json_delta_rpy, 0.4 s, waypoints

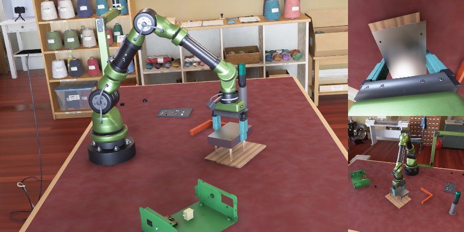R 425 -25 68, 0 0 -100, -84 54 0, 91. Camera 380 -1506 680, -9 94 -34, 99 7 -8

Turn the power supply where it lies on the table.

{"arm": {"position": {"x": -1.5, "y": 2.0, "z": 7.7}, "rotation": {"roll": 0.1, "pitch": -0.2, "yaw": -2.4}, "grip": 0.86}}
